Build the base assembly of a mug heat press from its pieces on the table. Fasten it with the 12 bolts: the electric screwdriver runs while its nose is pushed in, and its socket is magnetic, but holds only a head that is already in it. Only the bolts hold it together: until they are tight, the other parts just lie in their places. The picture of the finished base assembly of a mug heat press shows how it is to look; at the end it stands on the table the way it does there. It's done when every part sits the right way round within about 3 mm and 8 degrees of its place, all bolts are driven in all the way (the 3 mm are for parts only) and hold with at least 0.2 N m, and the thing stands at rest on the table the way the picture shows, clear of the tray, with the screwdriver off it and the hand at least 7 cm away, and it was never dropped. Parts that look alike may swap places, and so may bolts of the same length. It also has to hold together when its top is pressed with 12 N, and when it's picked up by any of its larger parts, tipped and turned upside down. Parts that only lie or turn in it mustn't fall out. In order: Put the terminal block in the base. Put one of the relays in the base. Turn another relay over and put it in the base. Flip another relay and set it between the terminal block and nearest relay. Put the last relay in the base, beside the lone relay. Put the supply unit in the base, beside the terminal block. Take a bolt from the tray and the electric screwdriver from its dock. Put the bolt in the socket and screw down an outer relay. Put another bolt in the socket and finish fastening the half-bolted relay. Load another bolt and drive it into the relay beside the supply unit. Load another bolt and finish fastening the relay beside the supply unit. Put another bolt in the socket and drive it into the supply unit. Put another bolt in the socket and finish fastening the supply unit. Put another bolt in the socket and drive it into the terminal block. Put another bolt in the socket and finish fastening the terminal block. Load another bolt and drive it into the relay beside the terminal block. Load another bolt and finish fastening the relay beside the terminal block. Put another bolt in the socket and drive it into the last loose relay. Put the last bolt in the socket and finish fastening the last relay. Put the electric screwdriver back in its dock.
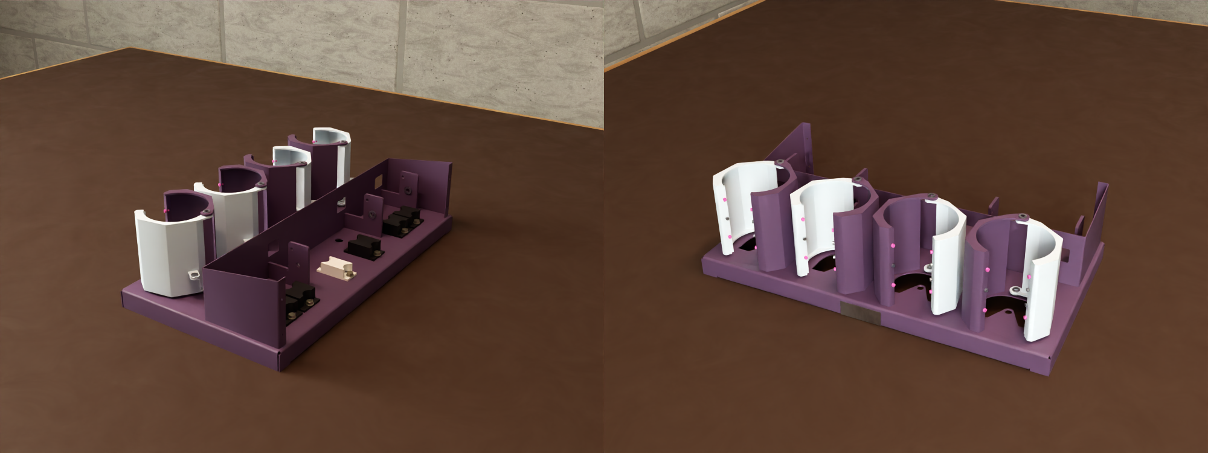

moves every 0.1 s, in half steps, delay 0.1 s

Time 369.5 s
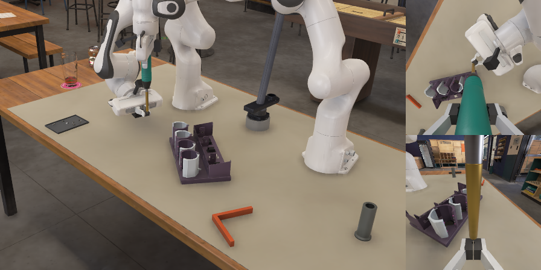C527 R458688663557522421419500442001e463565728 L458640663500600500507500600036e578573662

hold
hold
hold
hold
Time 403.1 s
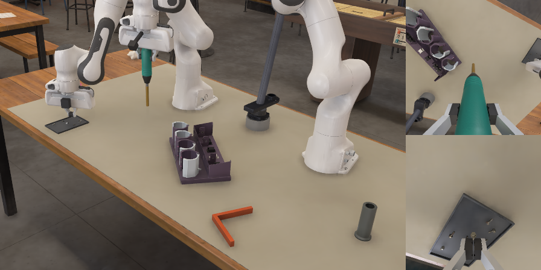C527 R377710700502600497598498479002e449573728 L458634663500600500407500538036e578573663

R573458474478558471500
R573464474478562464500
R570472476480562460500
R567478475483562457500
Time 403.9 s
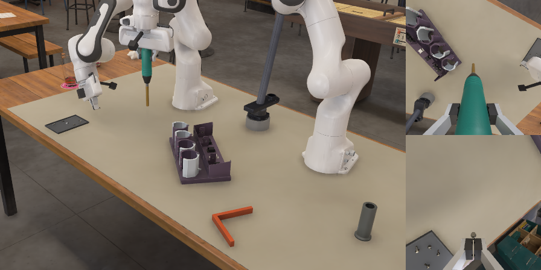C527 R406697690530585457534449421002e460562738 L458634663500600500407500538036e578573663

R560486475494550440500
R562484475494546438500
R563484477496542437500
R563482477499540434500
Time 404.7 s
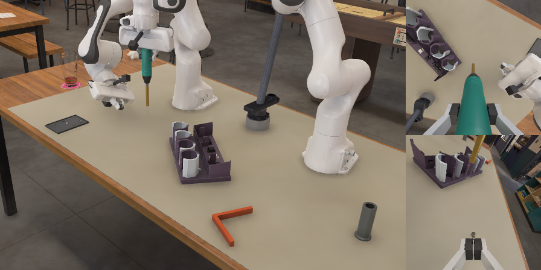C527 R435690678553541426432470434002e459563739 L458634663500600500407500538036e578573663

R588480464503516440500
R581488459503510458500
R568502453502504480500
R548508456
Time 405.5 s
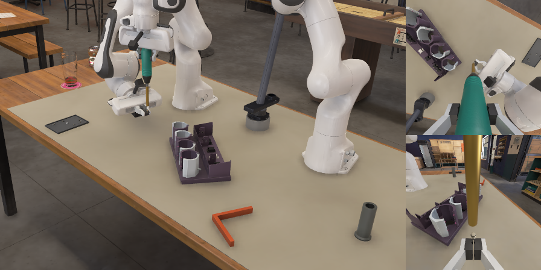C527 R458688663557522421419500441002e459564733 L458634663500600500407500538036e578573663

R500500500
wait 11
L500506500
L500514500
L501518502e498500497
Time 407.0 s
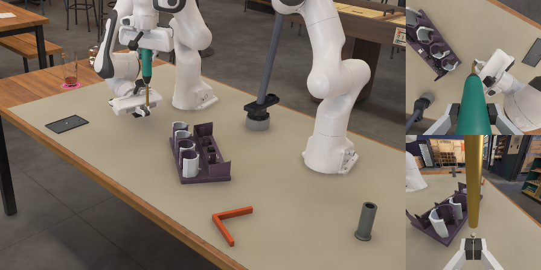C527 R459688663557522421419500441002e460564733 L458635663500600500407500538036e578573663

L499514503
R500498500 L497508499
L499506498
L499502498
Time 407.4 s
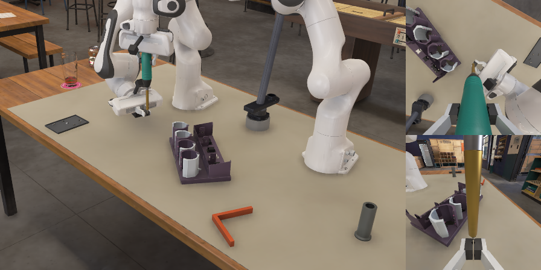C527 R459688663557522421419500442002e460564733 L458638663500600500407500538036e578574663

L500502500
hold
hold
hold
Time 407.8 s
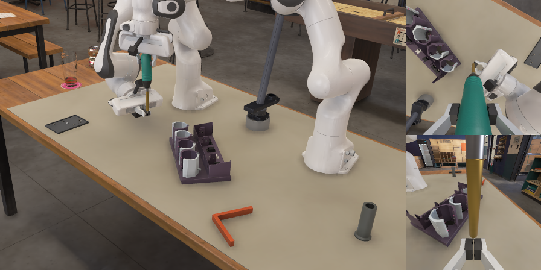C527 R459688663557522421419500442002e460564733 L458639663500600500407500538036e578574664

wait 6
L498500501500506500500
L498500501500526500500
L500500500500546500500
L500500500501554502500
L500500500501556502500
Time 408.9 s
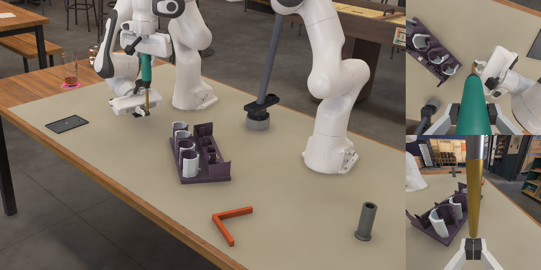C527 R459688663557522421419500442001e460564733 L458639663500600500416500554036e577574663

L498500501500556500500
L498500501500554500500e498494485
L498500501501554502500
R500498500497500499500 L499500498501554502500
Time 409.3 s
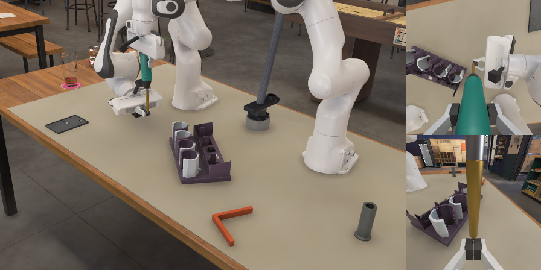C527 R459688663557522421419500442001e460564733 L458639663500600500445501584036e577573661

L500500500501556502500
L500500500500556500500
R500500500 L499498503500554500500
L501498502500548500500
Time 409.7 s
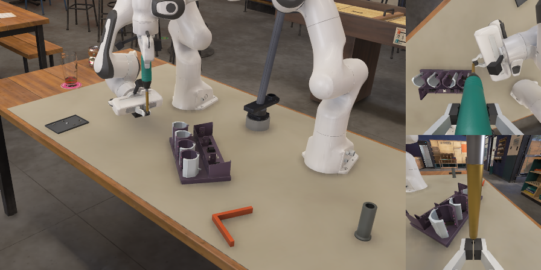C527 R459688663557521421419499442002e459564733 L458639663500600500490500599036e577572659

L500498500501528502500e500494488
L500498500
L499498498502500499500
hold
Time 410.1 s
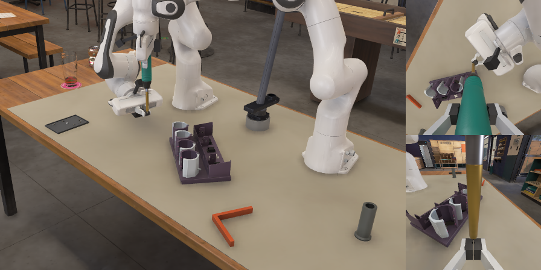C527 R458688663557521421419499442001e459565733 L458640664500600500507500600036e577571658

L500498500
hold
hold
hold
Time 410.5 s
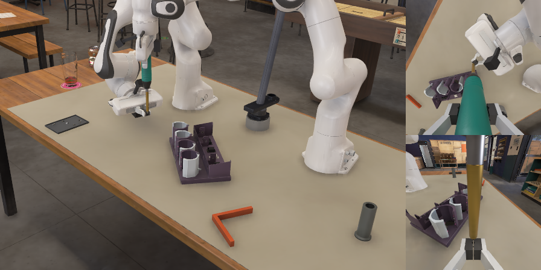C527 R459688663557521421419499441001e459565733 L458640663500600500507500600036e577572658

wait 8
L500498500
hold
hold
hold
R500500500500500500514
R500500500500500500507
hold
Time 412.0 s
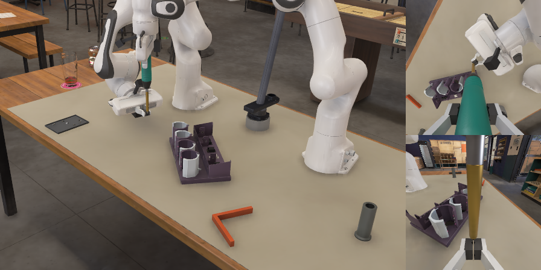C527 R459688663557521421419499442002e459565733 L458640663500600500507500600036e577572658

hold
hold
hold
R497500502503500501500
R488498512504500500500
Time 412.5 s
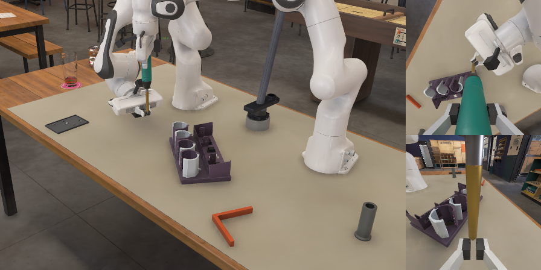C527 R459688663557521421419499442007e459565733 L458640663500600500507500600036e577572657

R476496526509502499500
R458494547521504499500
R438496555534506498500 L503498498
R418508550546510498500 L516500495500498500500
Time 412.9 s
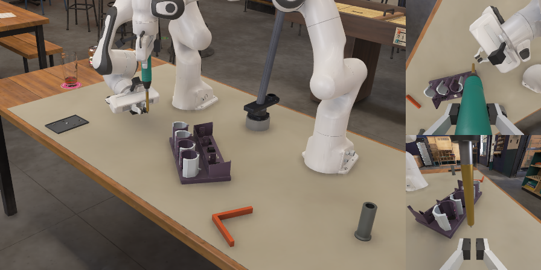C527 R454687669556527422418505443007e461562736 L458640663500600500507500600036e577572657

R406520542554514500500 L533502489500490500500
R401526538559520501500 L558504480500476500500
R398526537563524503500 L578508473500462500500
R399526534567528506500 L590508468500450500500
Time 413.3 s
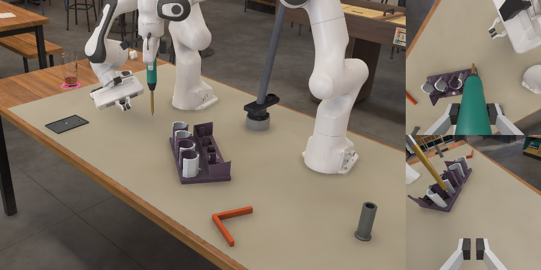C527 R435690679549554432413525458007e464560740 L465641661500600500498500600036e583567656

R399526534566534508500 L597510466500440500500
R401526533566538511500 L597510466499436498500
R401528533562540516500 L597512466501438497500
R400528532557540519500 L596510469501446497500e566480382
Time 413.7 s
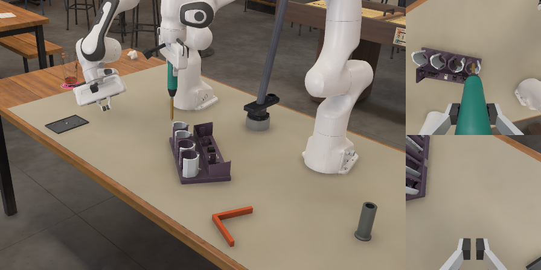C527 R413696686533583455406534494007e463561738 L484643654499600500457500590036e599556642

R398530533552540520500 L596512469502456499500
R399536534546538521500 L594516470500472500500
R405544533539534521500e478546427 L590526468501486497500
R412548529530528519500e490558400 L584538472
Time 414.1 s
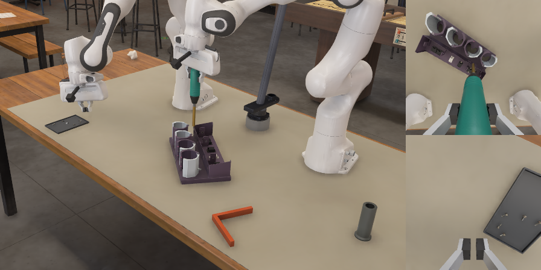C527 R392702693512598483407517532007e458566730 L505647647499600500430499571036e614554617

R425540520522520517500e500560401 L571548475
R446528515515510512500 L551552480
R469516507507504507500e497528464 L531548486
R486508504 L515538491
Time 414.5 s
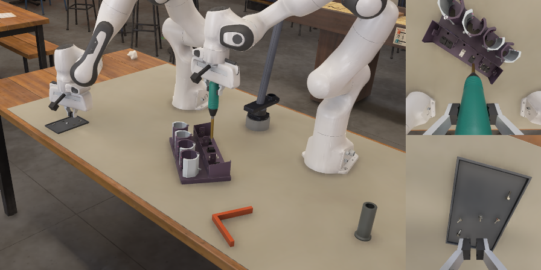C527 R375711699501600499413501548007e456578712 L520658642500600500429500570036e623556607

L505526497
R498502501 L500512500
R502502499
hold
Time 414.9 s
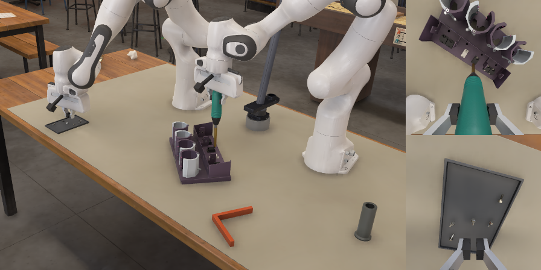C527 R375711699500600500413500549007e456579711 L522663641500600500429500570036e621556609

L500496500
hold
hold
hold
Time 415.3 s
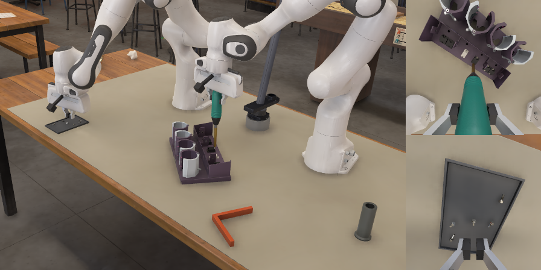C527 R375711698500600500413500549007e456579711 L522663641500600500429500570036e621556609

hold
hold
hold
hold
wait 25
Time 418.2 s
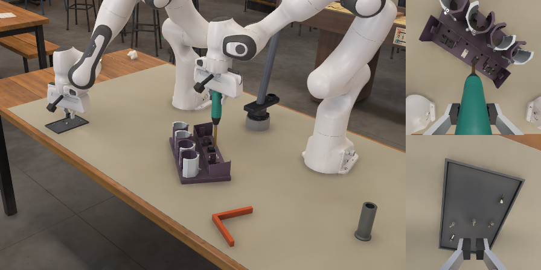C527 R375711698500600500413500549007e456579711 L522663641500600500429500570036e621556609

hold
hold
hold
hold
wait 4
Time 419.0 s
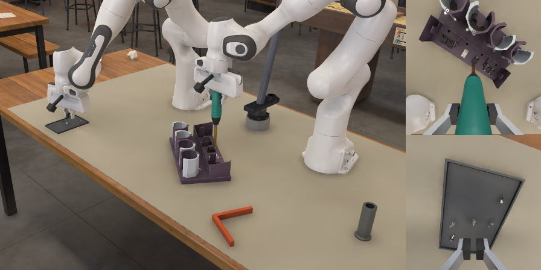C527 R375711698500600500413500549007e456579711 L522663641500600500429500570036e621556609

R498508497500504500500e503510486 L500500500
R497516492500510500500e505520474 L500504500
R500520493502510499500 L500506500
R498516497e503518479 L501504502
R497512499 L501504502
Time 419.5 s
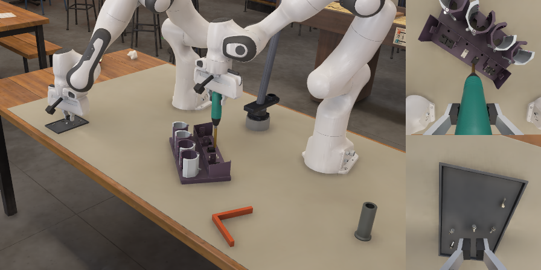C527 R374714698500600500416500554007e456583706 L522664641500600500429500570036e620555609

Re505510485 L502504499
R499504503 L502504499
R502504499e509508488 L502504499
R501506502
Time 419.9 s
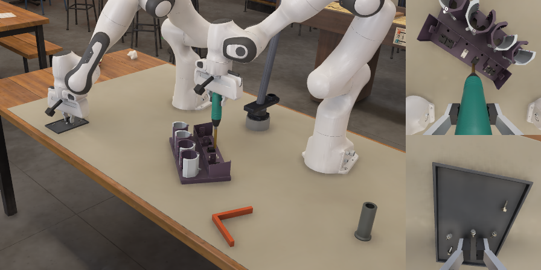C527 R374716697500600500415500553007e457584704 L522665641500600500429500570036e620555609

R501506497e508510486
hold
hold
hold
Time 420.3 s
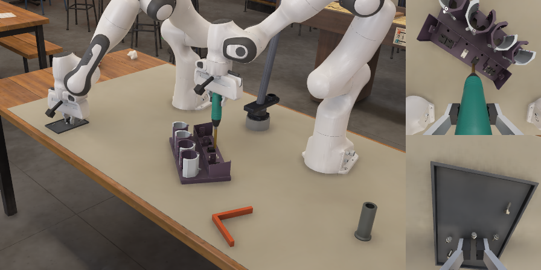C527 R374717697500600500415500553007e458586702 L522665641500600500429500570036e620555609

R500500500500500500493
hold
hold
hold
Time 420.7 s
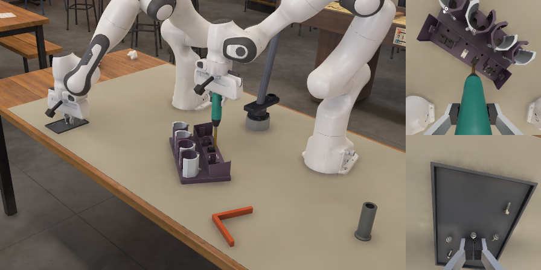C527 R374717697500600500415500553002e458586702 L522665641500600500429500570036e620555609

hold
hold
R500498500
R500492500
R500486500
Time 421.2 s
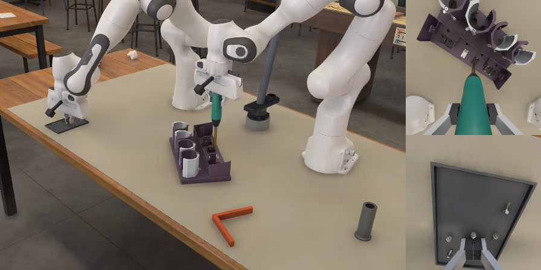C527 R374716697500600500415500553002e458586702 L522665641500600500429500570036e620555609

R500484500
R501486502
hold
hold
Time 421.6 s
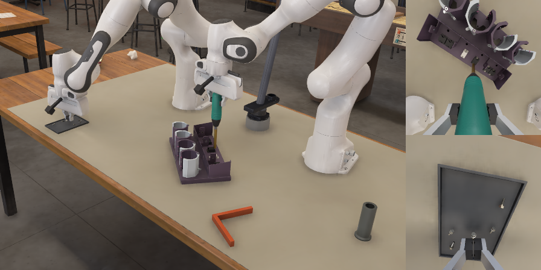C527 R374713697500600500415500553002e460584703 L522665641500600500429500570036e620555609

hold
R500500500
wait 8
R502492499498498501500
R502482499497496499500 L502500499
R516466492491492494500 L503500498
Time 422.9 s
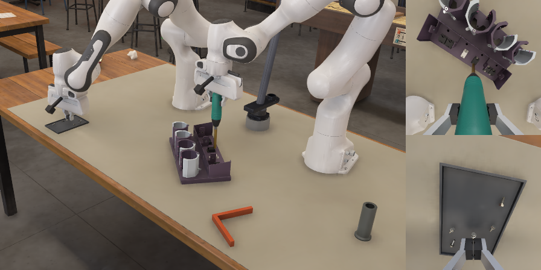C527 R375712697500600499415500552002e460583703 L522665641500600500429500570036e620555609

R544458484484484489500
R568452477474474485500
R584454472465468482500 L499500503
R589456469457462480500
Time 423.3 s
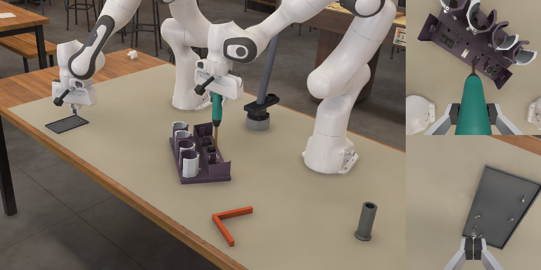C527 R385704694509599486409513538002e463574712 L522665641500600500429500570036e621556609

R594464465450456479500 L497500502
R596472464443456481500
R596476464438458484500 L497500499
R594478465434460489500 L499500498e501498506
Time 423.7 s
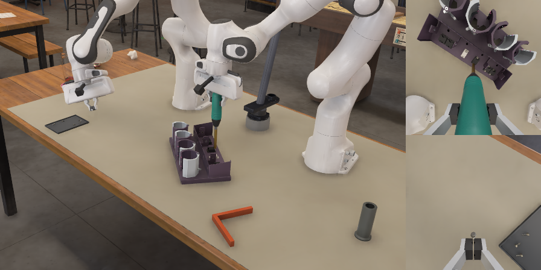C527 R405697687530586458405532499002e465564726 L522665641500600500429500570036e620555610

R593478468434464492500 L501502497
R593478468433468494500 L502504499
R595478467432472497500
R597478466433478499500
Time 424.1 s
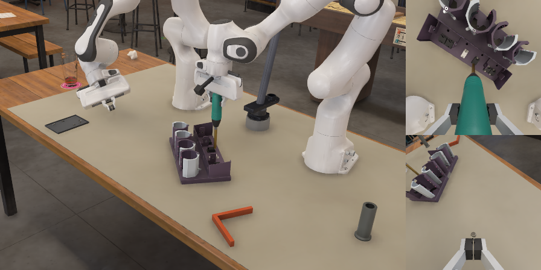C527 R425692680547558433412526460002e464563731 L522665641500600500429500570036e620555610

R598478468439482500500
R595480467449486501500e497508480
R588484464460492499500
R578492459474496500500
